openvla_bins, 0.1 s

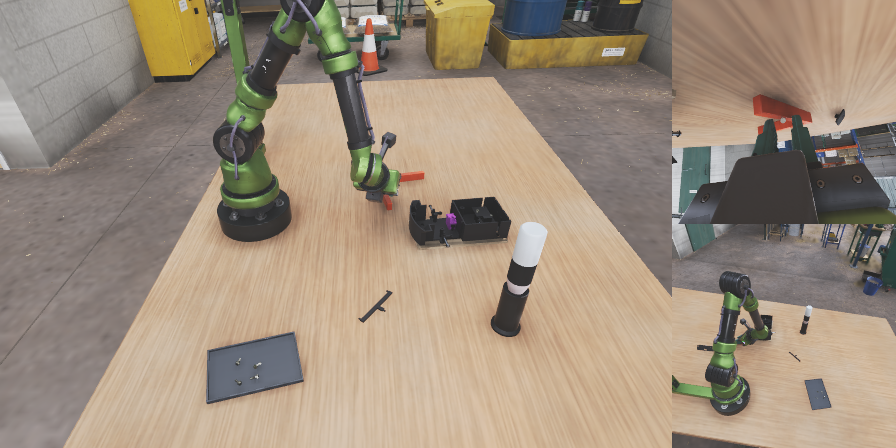R 119 -85 1008, 28 11 95, -94 -16 30, 22. Camera 579, -5 -80 -60

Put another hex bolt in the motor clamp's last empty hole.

127 128 127 142 131 123 60
